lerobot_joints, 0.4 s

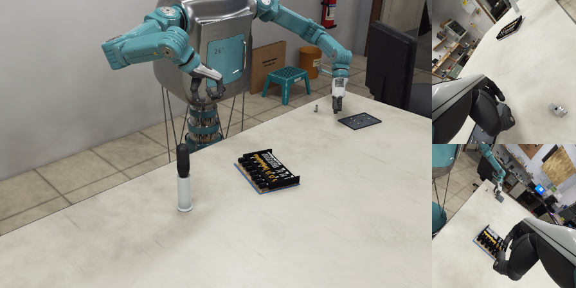R joints 84 70 -55 80 113 -89 -58, 495 -406 267, 0 0 -100, 34 94 0, 7, tips 18 31 107, 18 63 108, 6 44 74. L joints 43 58 -47 100 74 -51 -24, 503 272 29, 3 3 -100, -63 77 0, 7, tips 18 -32 106, 18 -63 108, 7 -44 74. Torso joints 259. Base. Camera 1448 -1246 823, -65 59 -48, 67 74 0
{"right_j1.pos": 83.8, "right_j2.pos": 69.8, "right_j3.pos": -55.2, "right_j4.pos": 80.5, "right_j5.pos": 113.2, "right_j6.pos": -89.4, "right_j7.pos": -57.5, "right_grip.pos": 7, "right_thumb_x.pos": 17.7, "right_thumb_y.pos": 31.3, "right_thumb_z.pos": 106.5, "right_index_x.pos": 18.0, "right_index_y.pos": 63.0, "right_index_z.pos": 107.5, "right_middle_x.pos": 6.1, "right_middle_y.pos": 43.6, "right_middle_z.pos": 74.1, "left_j1.pos": 42.8, "left_j2.pos": 57.6, "left_j3.pos": -47.3, "left_j4.pos": 100.0, "left_j5.pos": 73.9, "left_j6.pos": -50.6, "left_j7.pos": -23.8, "left_grip.pos": 7, "left_thumb_x.pos": 18.1, "left_thumb_y.pos": -31.7, "left_thumb_z.pos": 105.8, "left_index_x.pos": 18.0, "left_index_y.pos": -62.8, "left_index_z.pos": 108.0, "left_middle_x.pos": 6.6, "left_middle_y.pos": -43.7, "left_middle_z.pos": 74.1, "t1.pos": 258.8, "forward.pos": 0.0, "left.pos": 0.0, "turn_left.pos": 0.0}

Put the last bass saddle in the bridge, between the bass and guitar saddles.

{"right_j1.pos": 83.8, "right_j2.pos": 69.8, "right_j3.pos": -55.2, "right_j4.pos": 80.5, "right_j5.pos": 113.2, "right_j6.pos": -89.4, "right_j7.pos": -57.5, "right_grip.pos": 7, "right_thumb_x.pos": 17.8, "right_thumb_y.pos": 31.2, "right_thumb_z.pos": 106.5, "right_index_x.pos": 18.0, "right_index_y.pos": 62.6, "right_index_z.pos": 108.2, "right_middle_x.pos": 6.6, "right_middle_y.pos": 43.8, "right_middle_z.pos": 74.2, "left_j1.pos": 24.1, "left_j2.pos": 63.6, "left_j3.pos": -43.2, "left_j4.pos": 125.7, "left_j5.pos": 24.4, "left_j6.pos": -50.0, "left_j7.pos": 4.3, "left_grip.pos": 10, "left_thumb_x.pos": 17.1, "left_thumb_y.pos": -29.7, "left_thumb_z.pos": 106.8, "left_index_x.pos": 17.0, "left_index_y.pos": -64.8, "left_index_z.pos": 108.0, "left_middle_x.pos": 6.6, "left_middle_y.pos": -43.8, "left_middle_z.pos": 73.6, "t1.pos": 258.9, "forward.pos": 0.0, "left.pos": 0.0, "turn_left.pos": 0.0}
